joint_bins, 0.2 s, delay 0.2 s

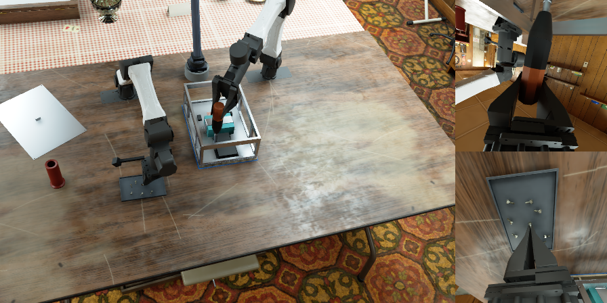R joints 6 42 71 67 92 -86, 506 -307 778, 1 -4 -100, -100 -4 0, 2. L joints 44 3 109 -3 92 1, 421 -45 968, 70 -64 -33, 68 74 0, 34. Camera 1401 -410 2071, -58 25 -78, 29 95 9

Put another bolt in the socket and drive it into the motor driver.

132 109 150 123 127 147 4 130 122 111 149 128 132 81
